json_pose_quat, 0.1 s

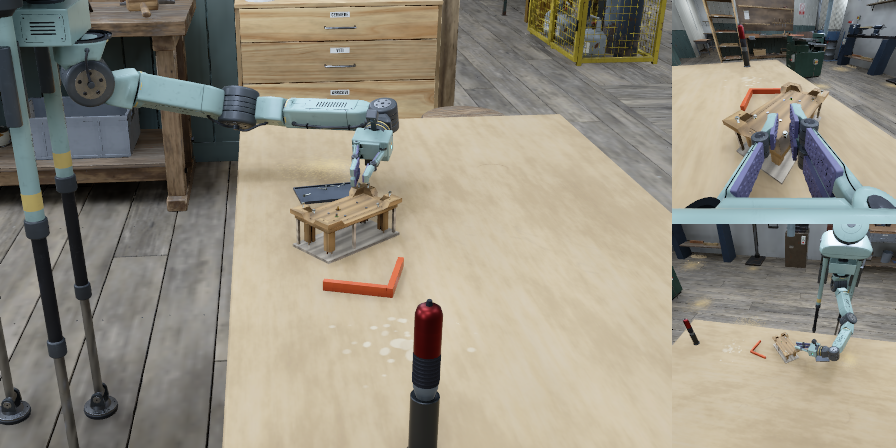R 838 -240 113, -29 -93 -24, -95 30 0, 14. Base. Camera 704 -1945 760, 4 91 -41, 100 -5 0
{"arm": {"position": [0.838, -0.240, 0.113], "rotation": [0.498, 0.466, -0.634, 0.364], "gripper": 0.014}, "base": [0.000, 0.000, 0.000]}

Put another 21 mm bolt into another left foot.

{"arm": {"gripper": 0.016}}
